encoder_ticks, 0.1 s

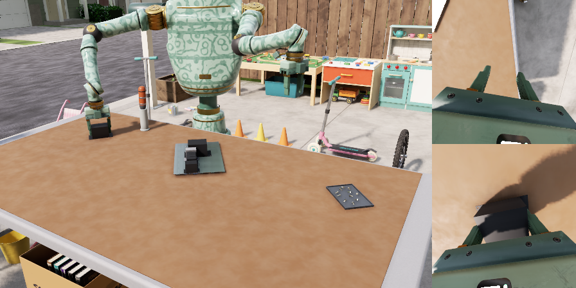R joints 73 72 -120 87 96 -46 11, 336 -497 25, 0 0 -100, -35 94 0, 77. L joints 73 -17 62 75 -16 -131 34, 541 377 263, 1 0 -100, -60 80 -1, 56. Torso joints 396. Base. Camera 2100 152 662, -93 -5 -37, -4 100 -3
2881,2865,678,3033,3138,1529,2173,77,2875,1860,2756,2902,1867,563,2436,56,396,0,0,2048

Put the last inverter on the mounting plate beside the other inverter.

2899,2886,684,3059,3137,1502,2184,67,2875,1860,2756,2903,1867,562,2435,56,396,0,0,2048
